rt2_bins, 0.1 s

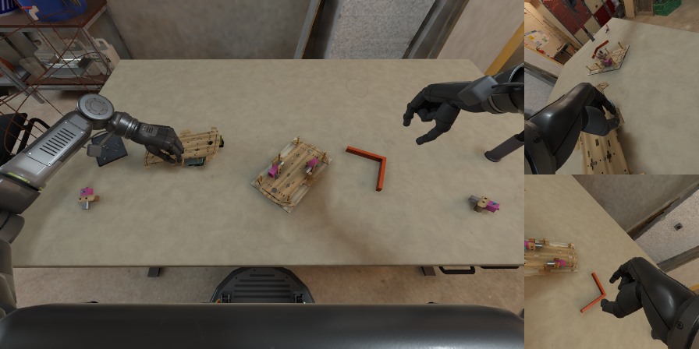R 409 -332 258, 0 0 -100, 98 17 0, 23, tips 15 20 124, 15 73 125, 7 44 74, -10 40 66, -22 39 59. L 465 271 67, -1 -15 -99, -2 99 -15, 0, tips 15 -36 124, 16 -58 125, 6 -43 74, -10 -40 66, -22 -39 60. Base. Head 0 55. Camera 92 -1 586, 53 0 -85, 0 -100 0

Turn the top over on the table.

0 128 128 128 128 128 128 194 128 128 128 128 128 128 128 128 128 128 128 128 128 128 128 125 129 125 125 124 126 255 128 128 128 128 128 128 128 128 128 128 128 128 128 128 128 128 128 128 128 128
